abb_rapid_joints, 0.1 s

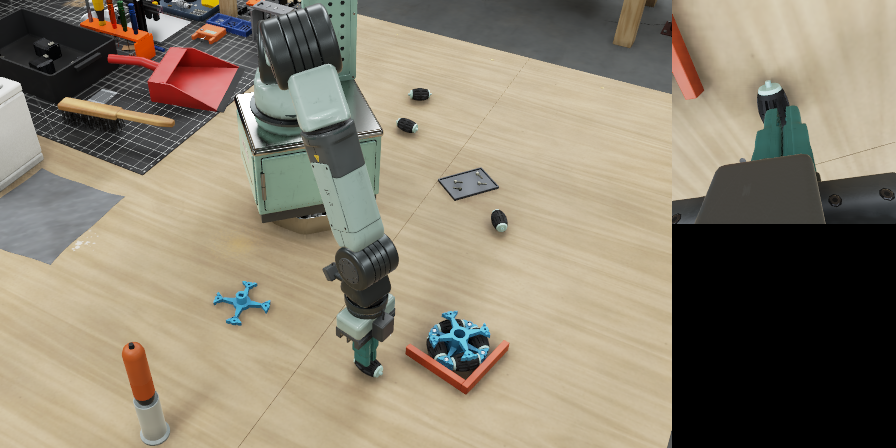R joints 10 55 15 105 -29 23 -8, 472 -20 56, 1 1 -100, 55 -83 -1, 6. Camera 1254 -290 1082, -72 20 -66, 27 96 0
MoveAbsJ [10.4,54.8,14.7,104.9,-29.4,23.5,-8.0], vmax, fine, tool0;
g_MoveTo 6.0;

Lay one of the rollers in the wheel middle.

MoveAbsJ [9.2,56.6,13.5,103.8,-29.7,23.4,-7.3], vmax, fine, tool0;
g_MoveTo 8.0;
